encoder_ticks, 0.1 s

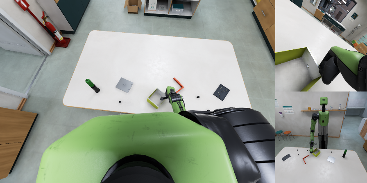R joints -16 14 89 -38 22, 381 -272 833, 0 0 -100, 97 -25 1, 0, tips 21 44 80, 17 47 124, 6 44 75, -10 40 66. Torso joints 917. Base. Head -4 69. Camera 107 -5 1646, 36 -2 -93, -7 -100 0
1872,2206,3064,1614,2303,0,21,44,80,17,47,124,6,44,75,-10,40,66,917,0,0,2048,2005,2830

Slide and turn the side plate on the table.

1846,2206,3088,1612,2304,0,21,44,81,18,41,122,6,44,74,-10,40,66,917,0,0,2048,2005,2830
